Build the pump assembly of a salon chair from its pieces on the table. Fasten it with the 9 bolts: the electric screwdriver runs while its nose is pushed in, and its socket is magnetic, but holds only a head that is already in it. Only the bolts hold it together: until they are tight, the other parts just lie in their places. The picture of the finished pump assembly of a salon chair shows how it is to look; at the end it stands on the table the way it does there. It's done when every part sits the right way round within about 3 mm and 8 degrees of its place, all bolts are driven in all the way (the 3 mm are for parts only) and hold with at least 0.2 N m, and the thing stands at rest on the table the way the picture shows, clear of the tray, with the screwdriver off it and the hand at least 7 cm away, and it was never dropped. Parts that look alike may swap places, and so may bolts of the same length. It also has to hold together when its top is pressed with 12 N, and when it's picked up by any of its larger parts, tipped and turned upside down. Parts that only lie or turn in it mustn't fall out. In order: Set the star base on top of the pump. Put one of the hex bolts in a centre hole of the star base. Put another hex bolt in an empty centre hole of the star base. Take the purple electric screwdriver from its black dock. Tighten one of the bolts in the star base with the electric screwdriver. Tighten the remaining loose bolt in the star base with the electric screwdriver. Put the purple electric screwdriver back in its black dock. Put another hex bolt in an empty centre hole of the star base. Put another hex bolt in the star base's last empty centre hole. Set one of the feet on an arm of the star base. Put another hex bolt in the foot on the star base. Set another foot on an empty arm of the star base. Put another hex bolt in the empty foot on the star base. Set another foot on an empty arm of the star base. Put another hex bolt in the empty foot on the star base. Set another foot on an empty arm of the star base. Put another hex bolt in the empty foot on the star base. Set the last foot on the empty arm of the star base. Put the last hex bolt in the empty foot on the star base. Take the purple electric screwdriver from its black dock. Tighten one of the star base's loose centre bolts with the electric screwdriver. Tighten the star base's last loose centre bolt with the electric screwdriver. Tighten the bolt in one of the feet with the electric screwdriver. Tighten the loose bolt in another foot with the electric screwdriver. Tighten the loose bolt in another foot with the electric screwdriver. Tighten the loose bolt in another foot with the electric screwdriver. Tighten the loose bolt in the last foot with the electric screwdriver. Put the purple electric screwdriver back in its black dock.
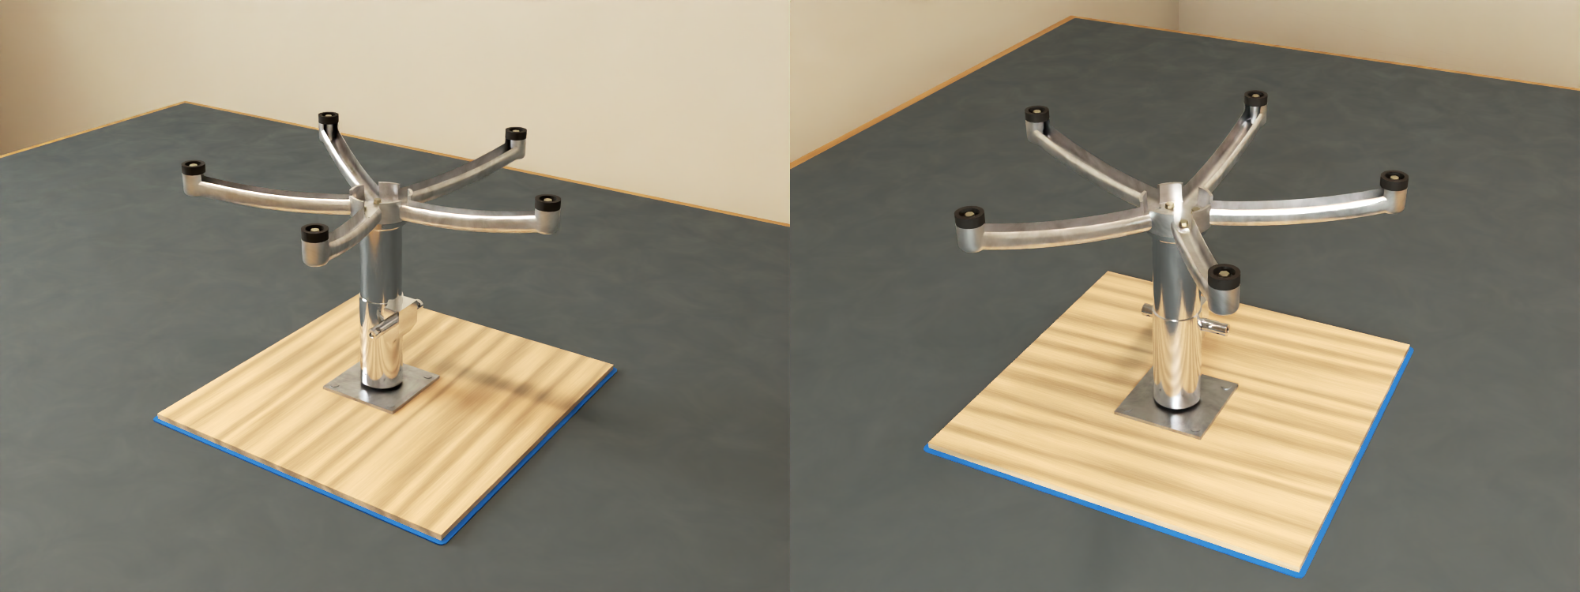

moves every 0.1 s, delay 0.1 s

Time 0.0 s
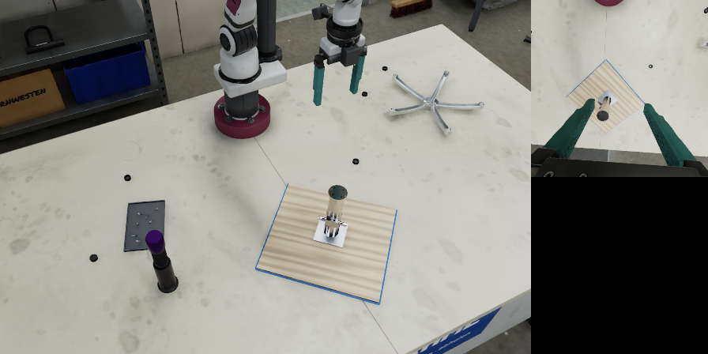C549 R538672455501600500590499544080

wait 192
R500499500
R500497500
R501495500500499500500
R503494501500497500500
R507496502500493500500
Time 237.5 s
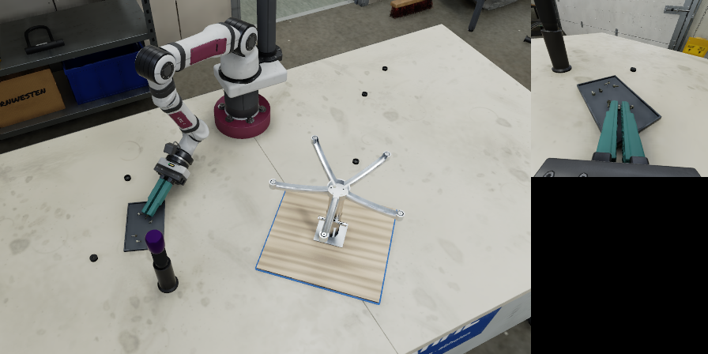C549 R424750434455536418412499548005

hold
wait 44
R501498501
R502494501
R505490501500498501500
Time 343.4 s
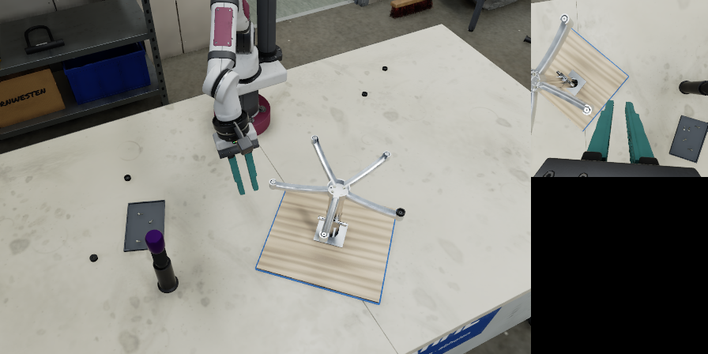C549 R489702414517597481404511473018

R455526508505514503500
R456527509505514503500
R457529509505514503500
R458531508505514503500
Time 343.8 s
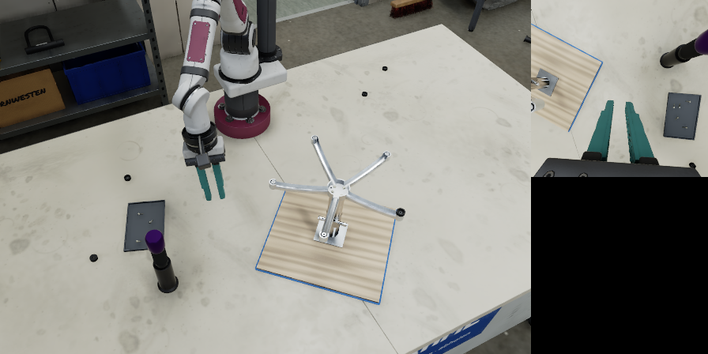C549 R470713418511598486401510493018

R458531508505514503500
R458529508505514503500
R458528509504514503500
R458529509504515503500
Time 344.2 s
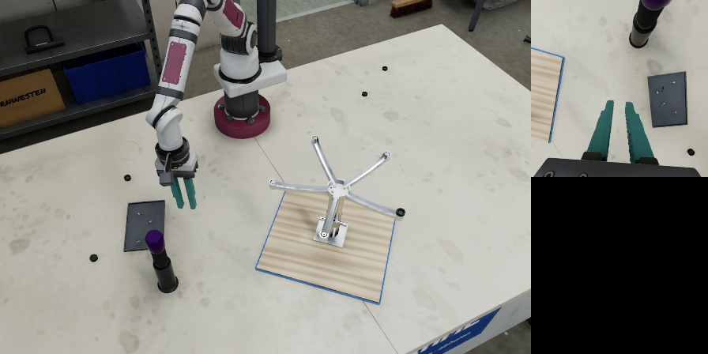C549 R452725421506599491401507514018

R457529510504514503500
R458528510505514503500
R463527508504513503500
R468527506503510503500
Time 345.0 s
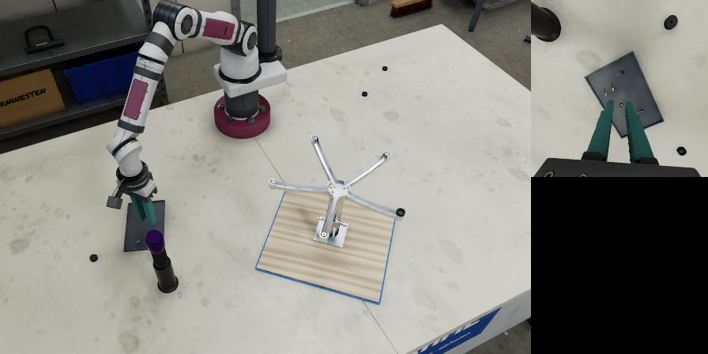C549 R426746427501600500410501543018

R499504500
hold
hold
hold
hold
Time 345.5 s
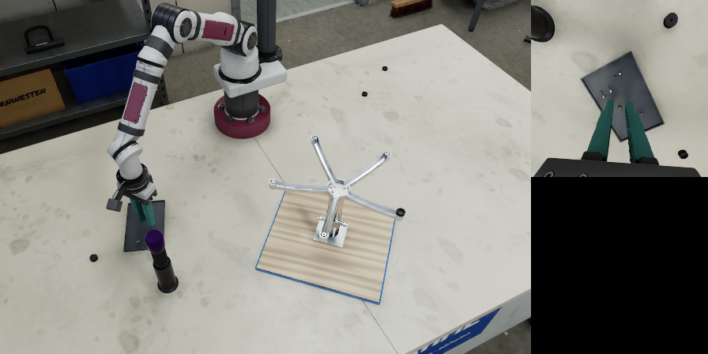C549 R426748427500600499410500544018

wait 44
R500500500500500500492
R499501500
hold
R500503500
R500504501
R500506501
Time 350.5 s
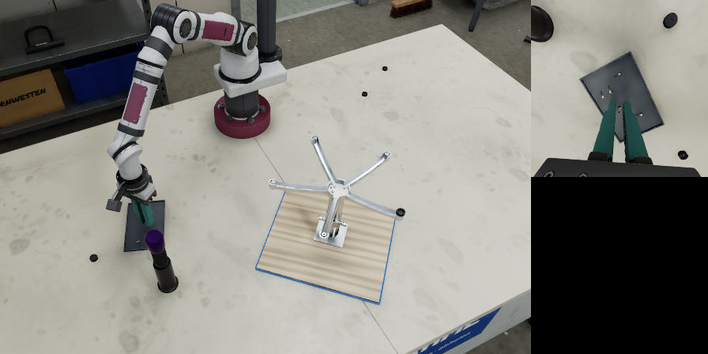C549 R426749427500600499410500544010

R500506501
R500506500
R499505500
hold
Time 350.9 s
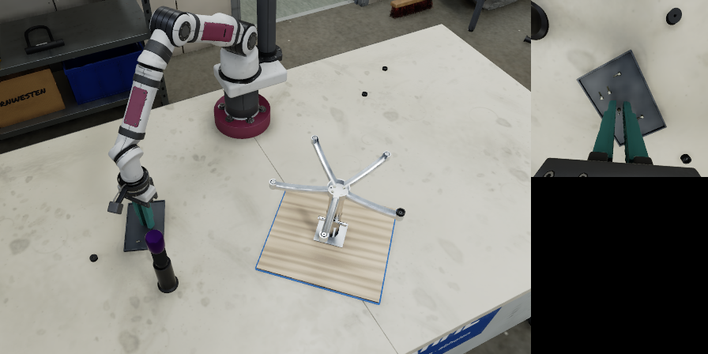C549 R426751427500600499410500544010

R500501500
hold
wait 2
R501500500
hold
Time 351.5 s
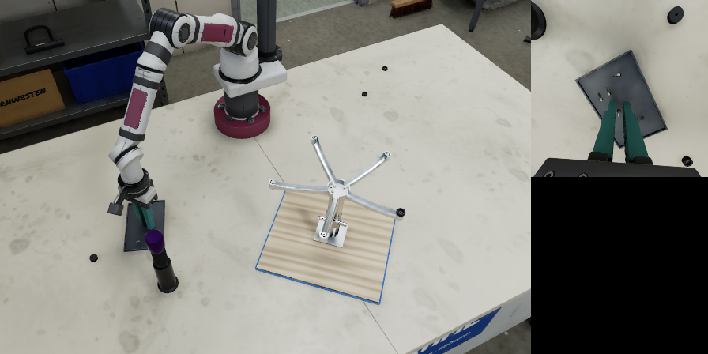C549 R426752427500600499410500544010

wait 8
R500500500500500500490
hold
hold
hold
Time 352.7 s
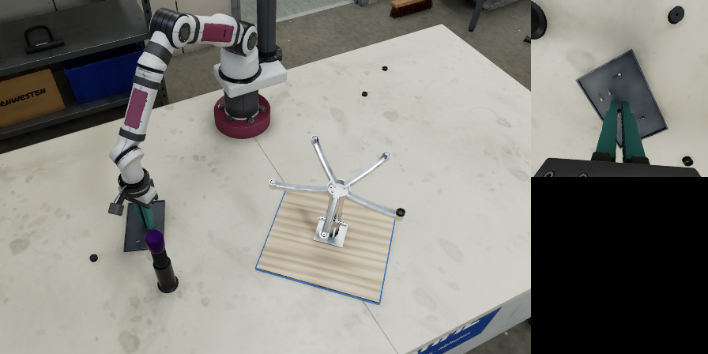C549 R426752427500600499410500544005

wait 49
R500498500
R500495500
R503491499499499500500
R508488497497497499500
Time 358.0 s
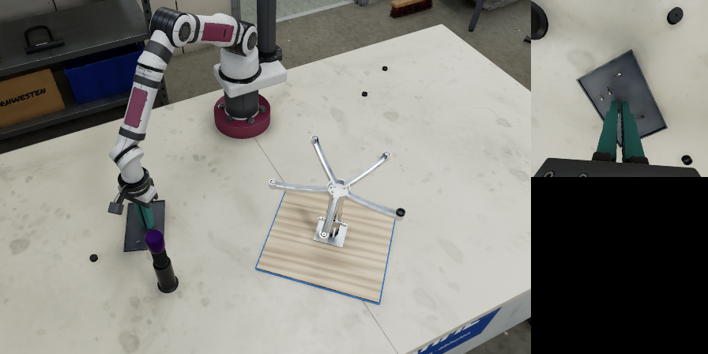C549 R426751427500600499410500544005

R517483494495494497500
R526479491493492495500
R535478488491489494500
R544478486488486493500
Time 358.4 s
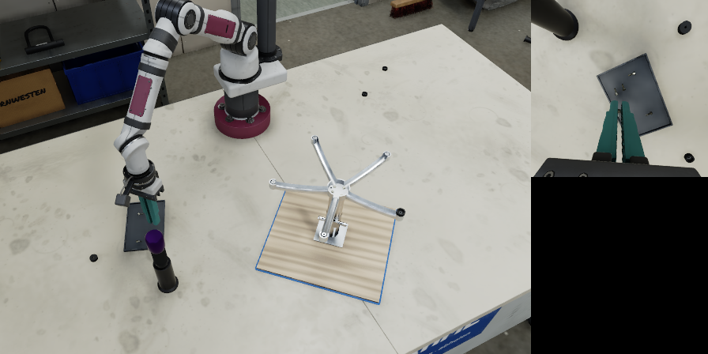C549 R433744425503600492407506536005

R548477485487484492500
R549476485487484491500
R549476485487484491500
R549476486487485491500
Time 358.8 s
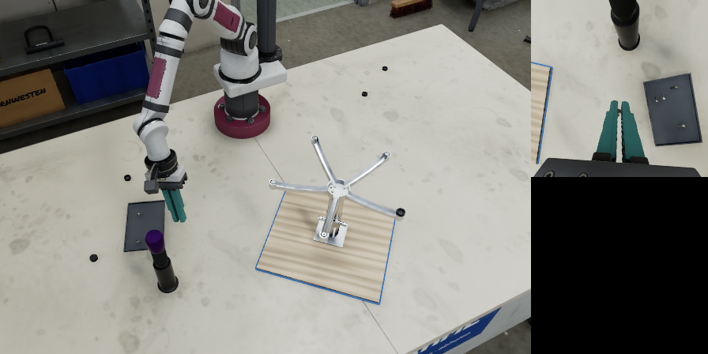C549 R452734419516596477403519514005

R549475486487485491500
R549475485486484491500
R549475485486484491500
R548475486486484491500
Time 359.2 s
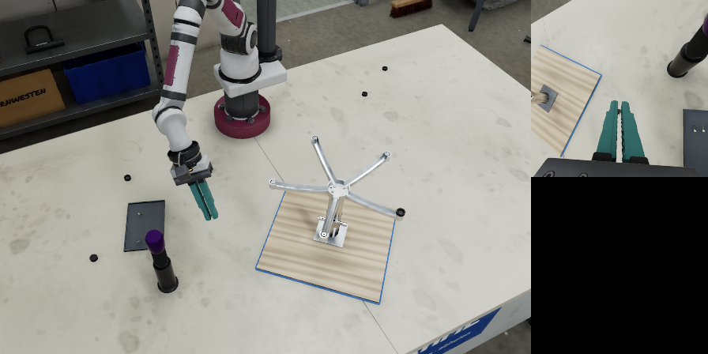C549 R472724413532588465405530488005

R548475487486484491500
R549475486487484491500
R550475486487484492500
R549476486486485492500
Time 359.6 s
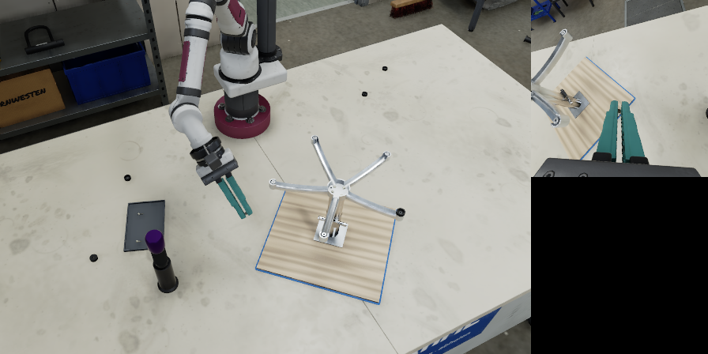C549 R492714407550576459415535461005

R548476487486485491500
R548475488486484491500
R548475488486484491500
R548476488486484491500
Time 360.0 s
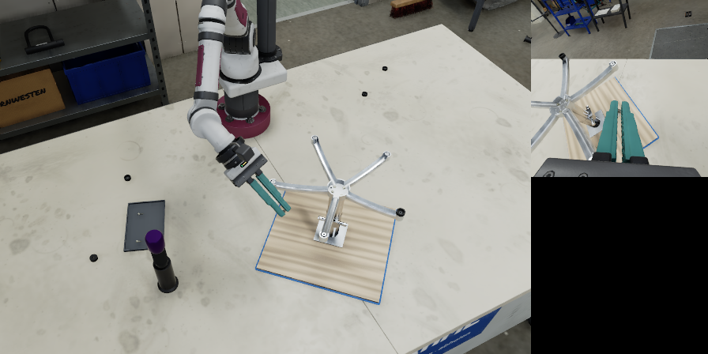C549 R513704402567562459430533437005

R550478487486484491500
R551481488486484491500
R553486489485484491500
R554490488485484491500
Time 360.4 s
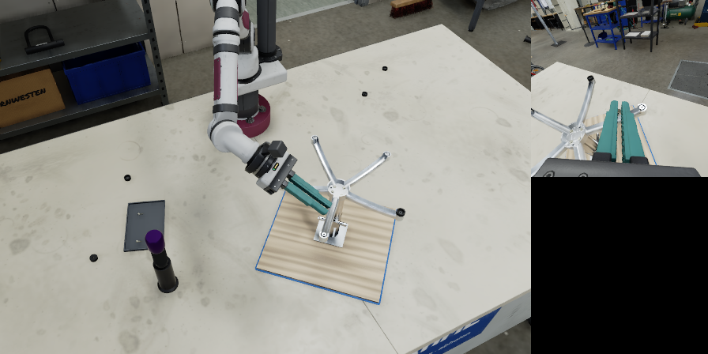C549 R534695397582546466451525417005

R553494488485483491500
R551497489485484490500
R545500492487486491500
R537503496489488493500
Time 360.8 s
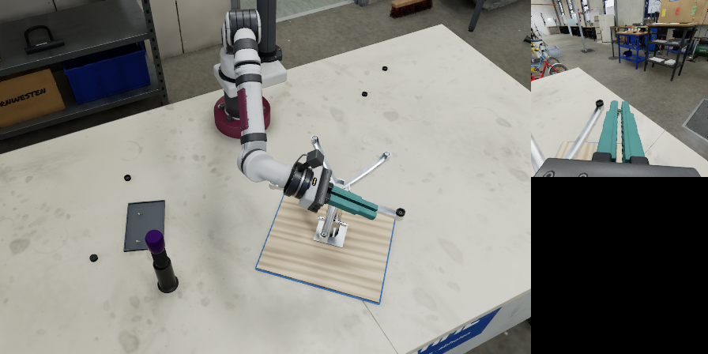C549 R556692392593530480476511404005

R528506500492491495500
R518508503495495496500
R509508504497498498500
R504506504
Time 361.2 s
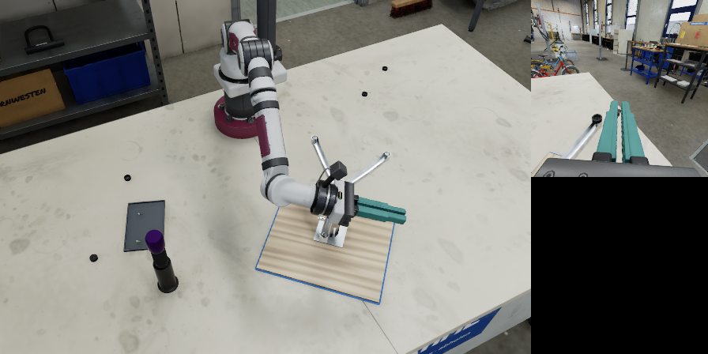C549 R568694391597521490490500401005

R502504503
hold
hold
hold
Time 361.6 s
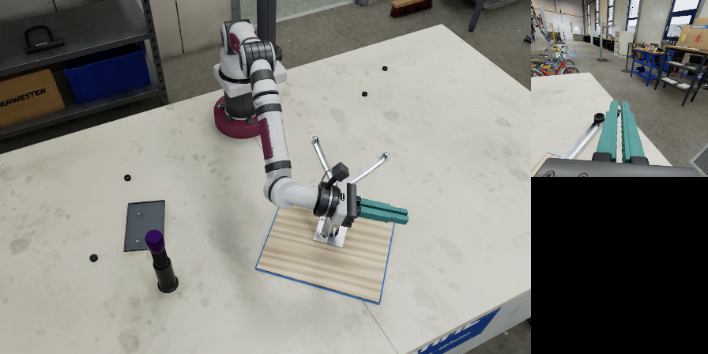C549 R570696393597520490490499400005

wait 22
R500500501
R500500504
R500500507
R500500510
R500500512
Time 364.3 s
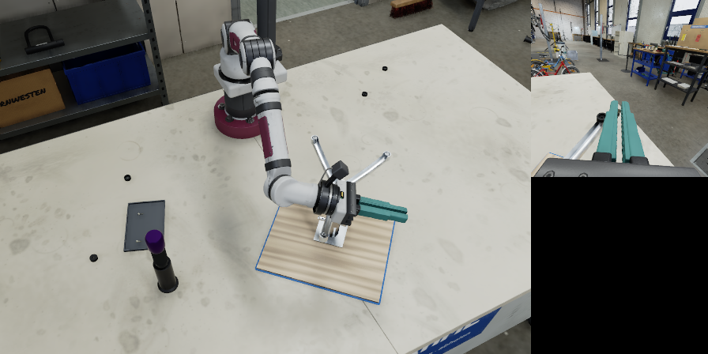C549 R570696394597520490490499401005

R501501513
R501501512
R501502509
R501503505
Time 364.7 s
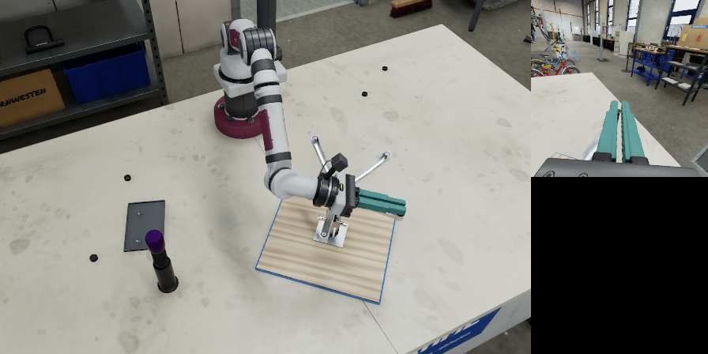C549 R570697399597520490490499401005

R501504502
R501503501
R501502501
R501502500
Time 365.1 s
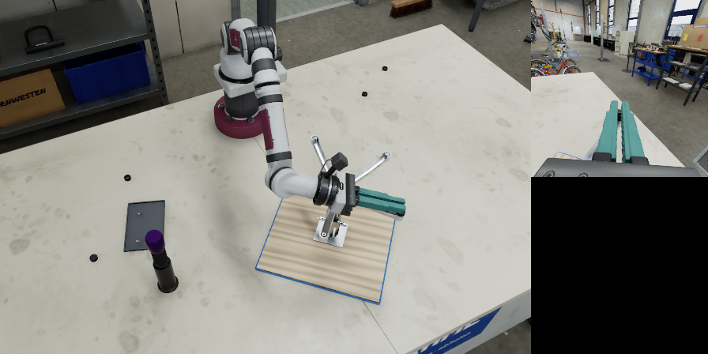C549 R570698401597520490490499400005

R501502500
R501502500
hold
hold
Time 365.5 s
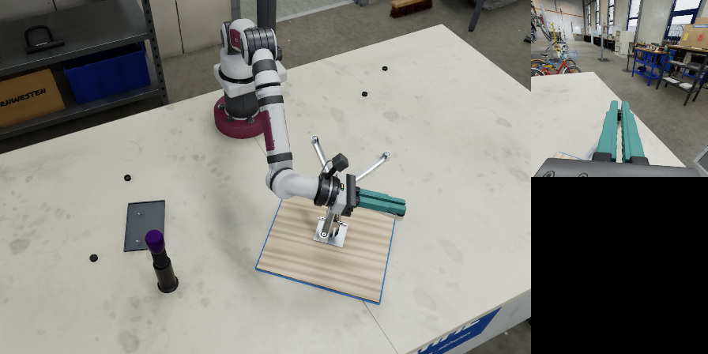C549 R571699401597520490490499400005

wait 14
R500501499
hold
R500501500
R499502500
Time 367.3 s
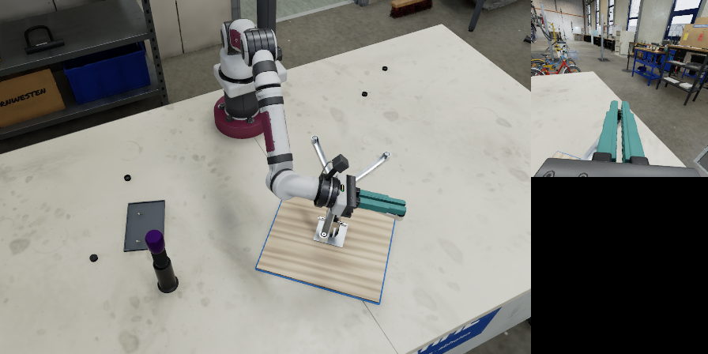C549 R571699400597520490490499400005

R500502500
R500502500
hold
hold
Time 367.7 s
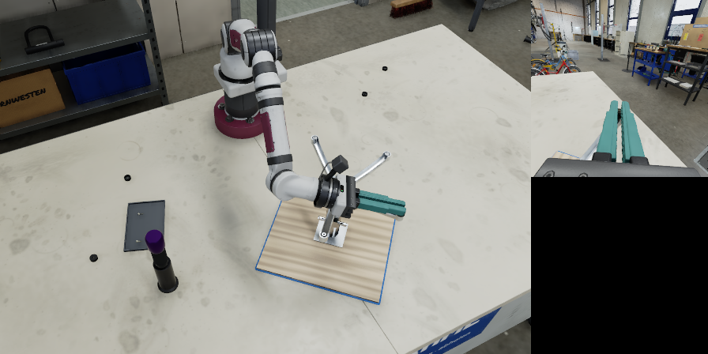C549 R571700401597520490490499400005

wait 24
R500501499
hold
R499501499
hold
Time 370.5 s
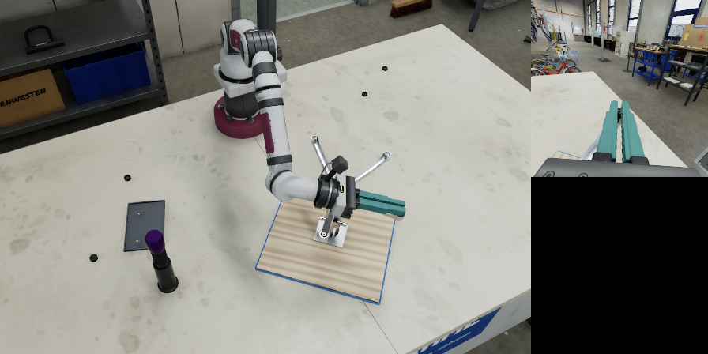C549 R571700401598520491490499400005

R498501500
hold
hold
hold
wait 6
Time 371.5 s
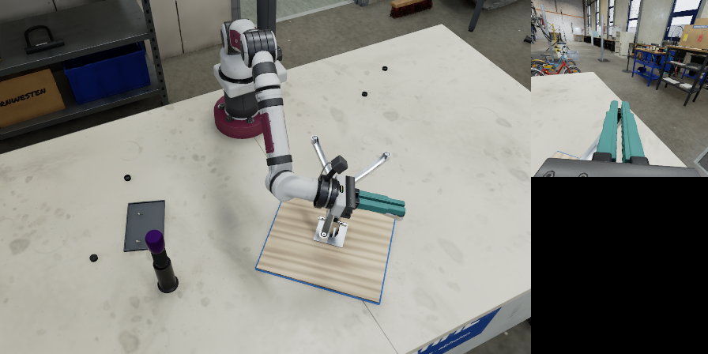C549 R571700401598520490490499400005

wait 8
R499501499
R500500499500500501514
R500500500500500500505
hold
hold
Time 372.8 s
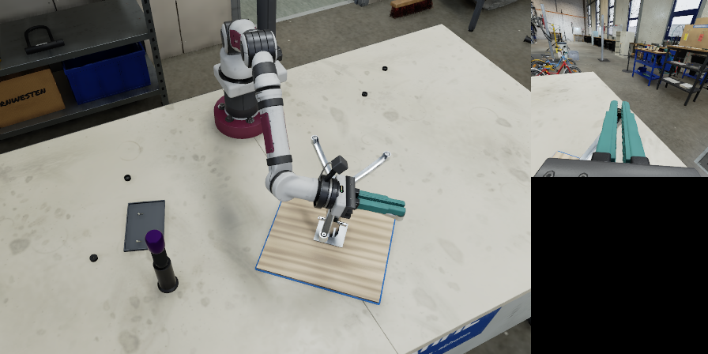C549 R571700401598520490490499400010

hold
hold
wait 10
R500499500
R500498500
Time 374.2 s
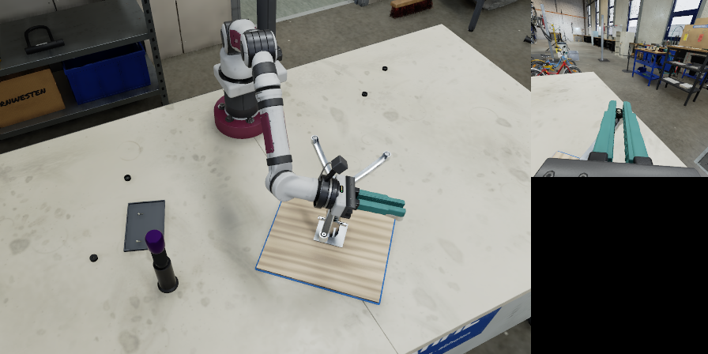C549 R571700401598520490490499400010

R499496500
R497494500500500500504
R496493500
R495493501
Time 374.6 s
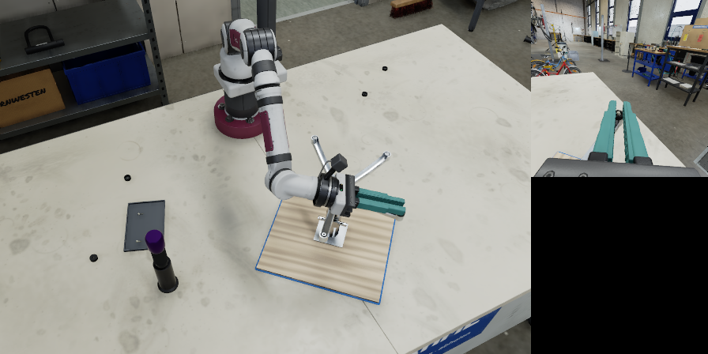C549 R570698400598520490490499400010

R496495501
R497497500
hold
hold
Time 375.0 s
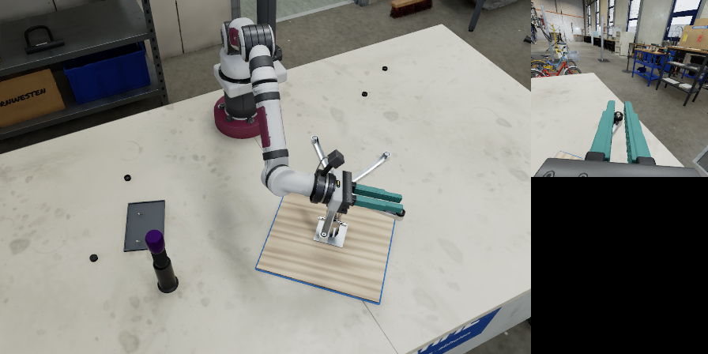C549 R568696401598520490490499400014

hold
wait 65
R500498500
R499497501500501500500
R493496503501502501500
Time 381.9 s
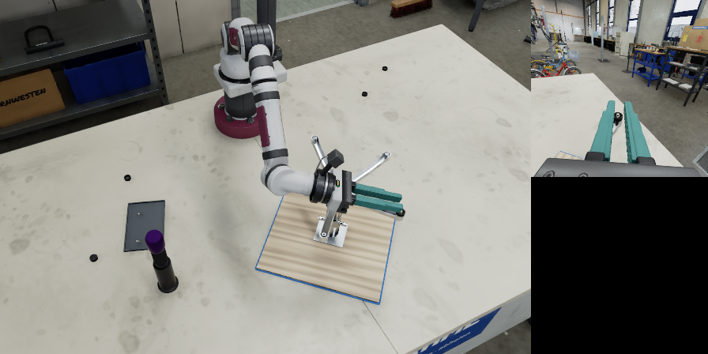C549 R568695401598520490490499400014

R486494506502504502500
R476494509503507503500
R465495513505510504500
R458496515506511504500
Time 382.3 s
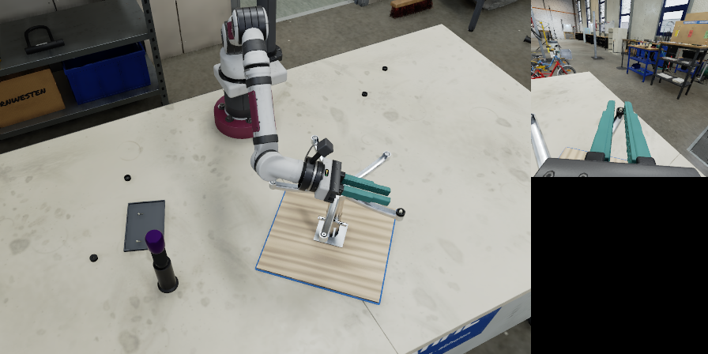C549 R560693404596523482481502402014

R453497516507512505518
R451498517507513506500
R450498518508513506500
R451499518508513506500
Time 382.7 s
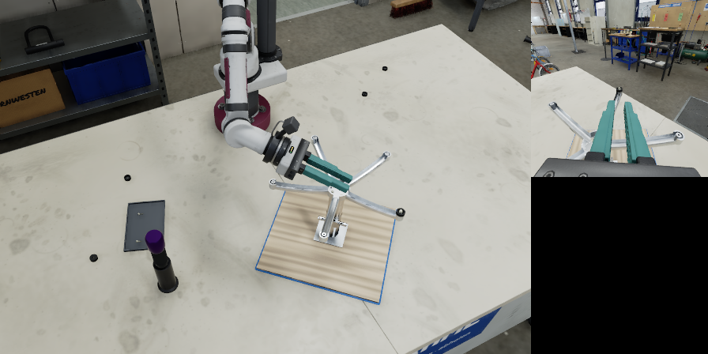C549 R540691411589532467462509408021

R452500518508513506500
R452500518508513505500
R451500518507513505500
R451503518507513506500
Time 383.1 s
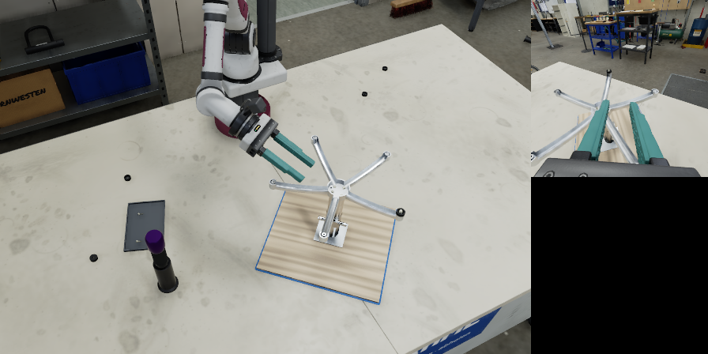C549 R519691419578542454444516419032

R451507517508513506500
R452512518508513506500
R452518519508513506500
R453522519507512505500
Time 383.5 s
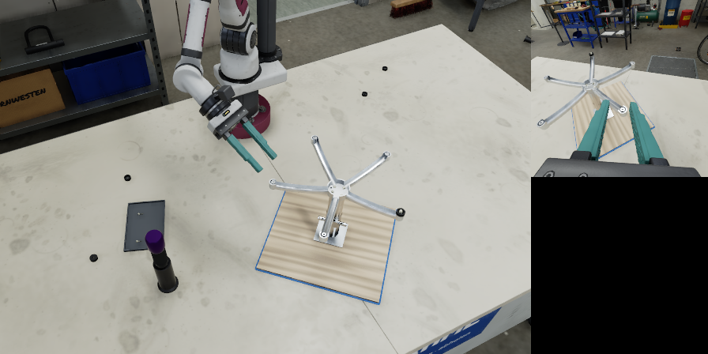C549 R498694426565552445428518433032

R454524517507512505500
R454525517507513506500
R454525518508513506500
R454525519508513506500
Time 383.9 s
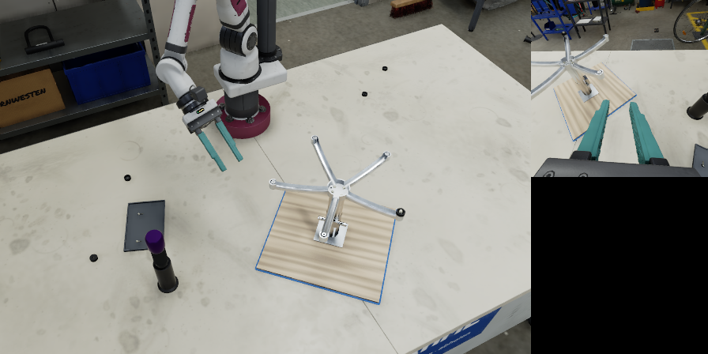C549 R479704434551561440416519449032

R454525519508513506500
R454525518507513506500
R455525519507513506500
R455525520508513506500
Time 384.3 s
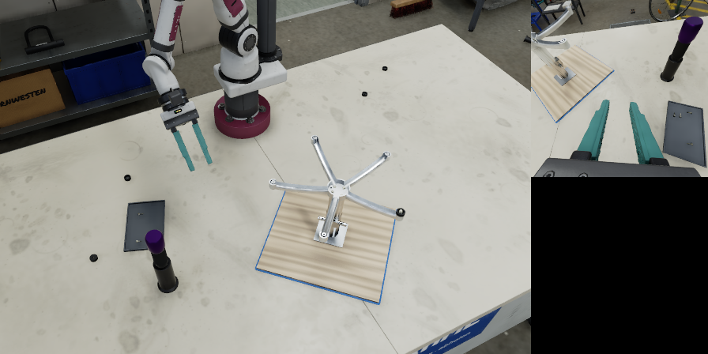C549 R460714442535570438407517467032

R454524520508513506500
R453524520508513506500
R453525519508513506500
R452525519507513506500
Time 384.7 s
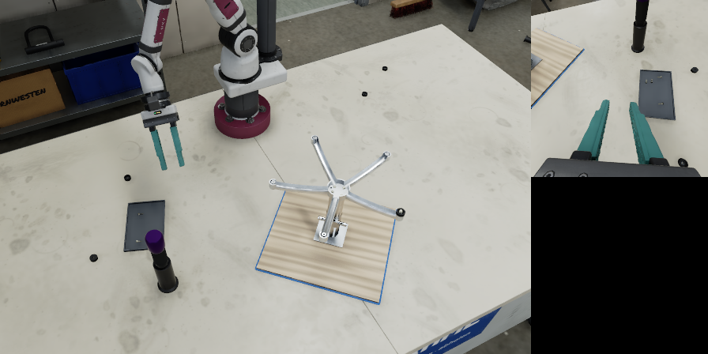C549 R441724451519578441402513486032

R452524520507513506500
R452523521508513506500
R452523521508513506500
R456523519507513506500
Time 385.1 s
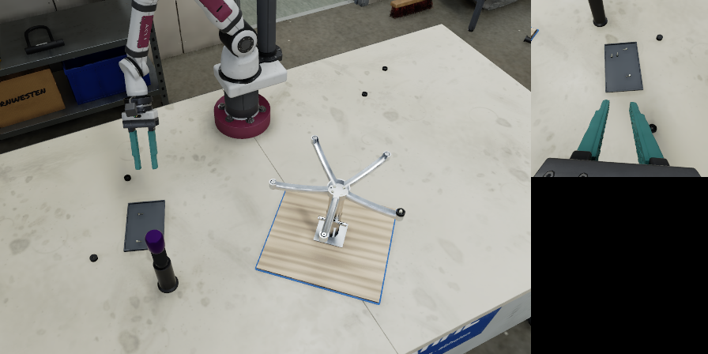C549 R421734459504584447400507504032

R461522516506511505500
R470521513505509504500
R480519509504506503500
R488515505502503503500
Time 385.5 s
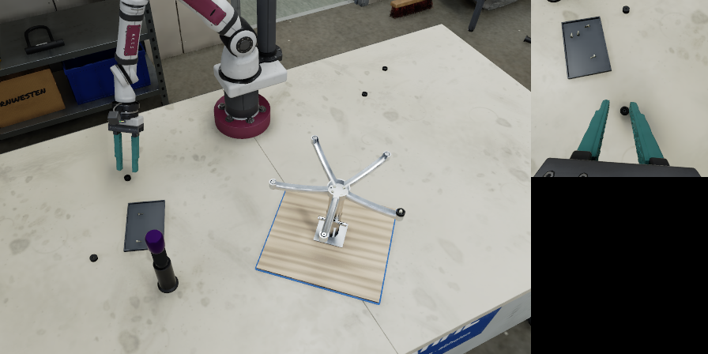C549 R407743465492588453402501519032

R494509502501502502500
R497504500
hold
hold
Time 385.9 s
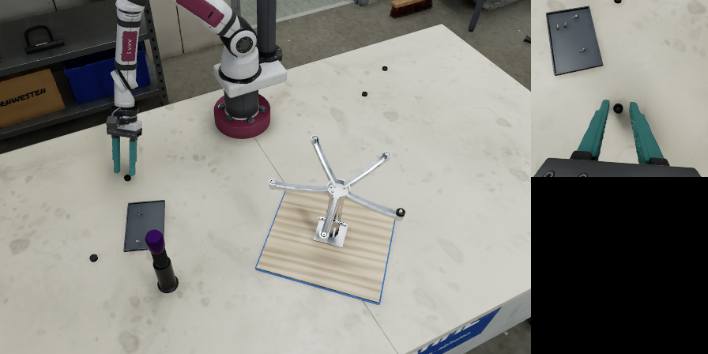C549 R405747466490588455402499521032

R499500501
hold
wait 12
R500501500
R501502499
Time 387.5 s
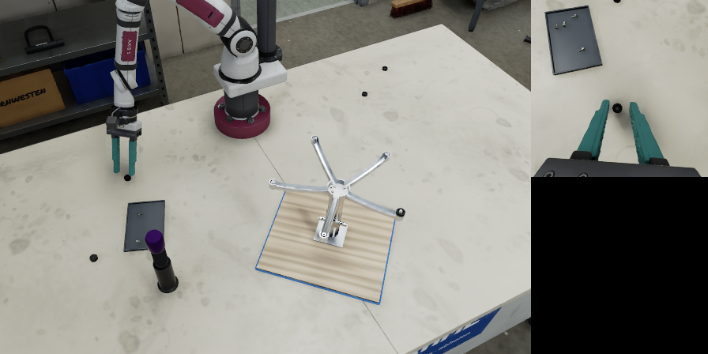C549 R404747466490589455402499521032

R501504499
R501506499
R501507499
R501507499
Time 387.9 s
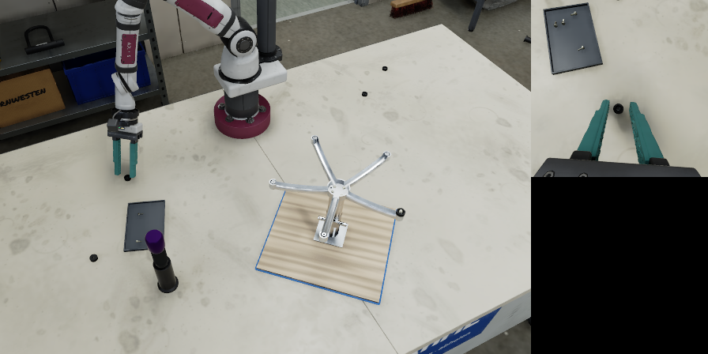C549 R405749466490589455402499521032

R500506499
R500504499
R500503500
hold
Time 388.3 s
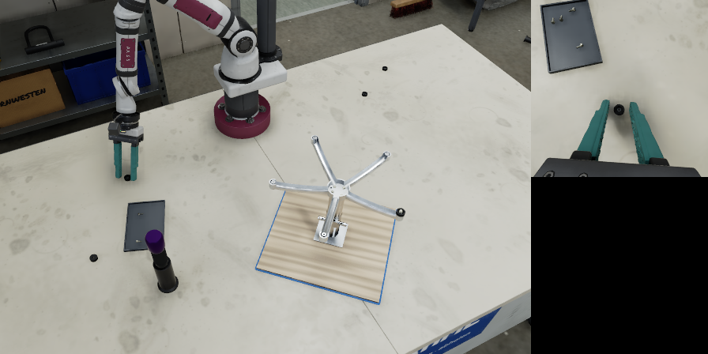C549 R405751466490589455402499521032

R500501500
hold
hold
R500500500500500500468
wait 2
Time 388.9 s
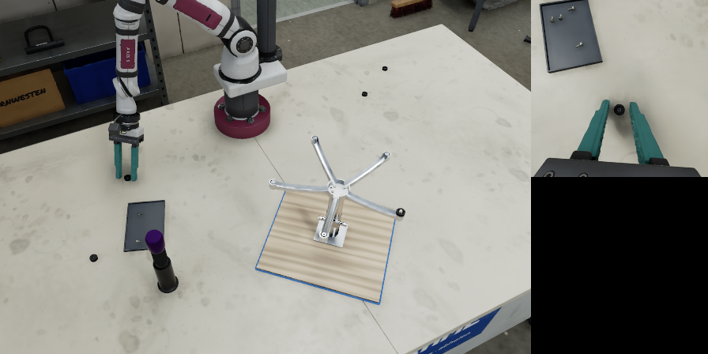C549 R405752466490589455402499521032

hold
hold
hold
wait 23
R500498500
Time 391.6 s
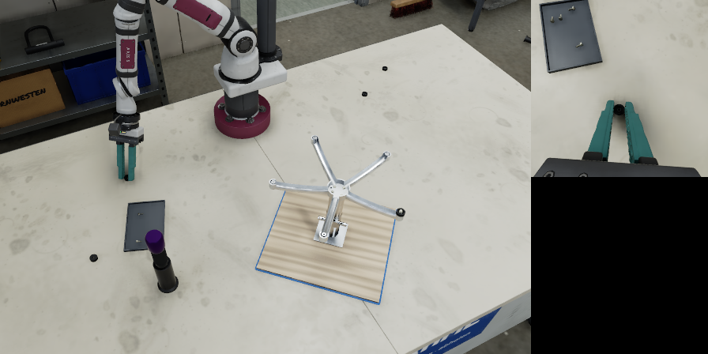C549 R405752466490589455402499521017

R500496500
R503493498
R506489496500498500500
R513485492499496500500
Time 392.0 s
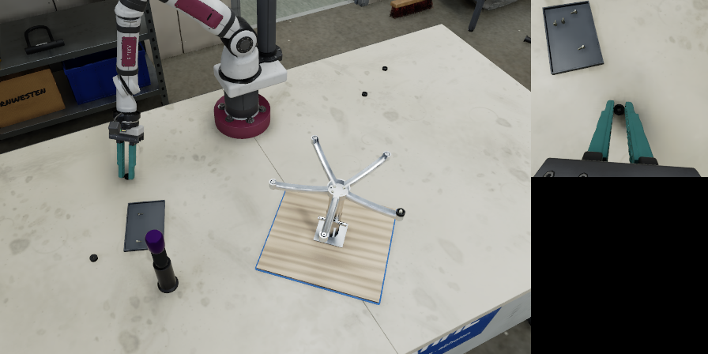C549 R406749465489589455402499521017

R520483488499494500500
R529482482500492500500
R536482478500490499500
R540483475499489499500
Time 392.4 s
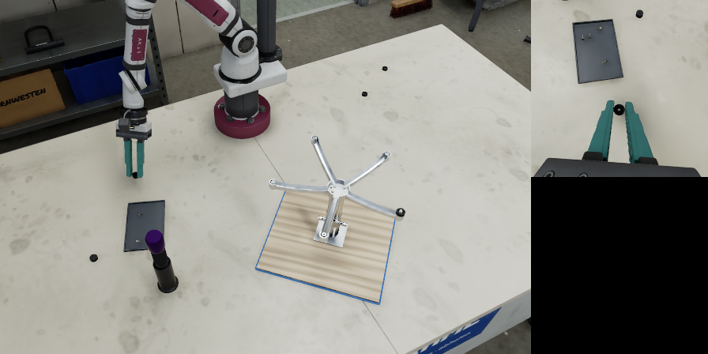C549 R415742459493589454401498512017

R541483474499488499500
R541483473499488499500
R541483472500488499500
R541483473500488499500
